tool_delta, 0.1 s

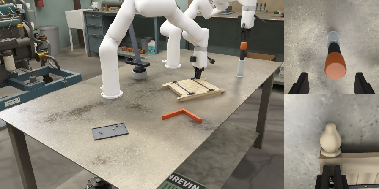R 329 539 1545, -7 99 -8, 36 -5 -93, 7. L 638 325 1650, 0 100 0, -64 0 -77, 62. Camera 596, -1 39 92, 100 3 0

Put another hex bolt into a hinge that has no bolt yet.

R500500500500500500507
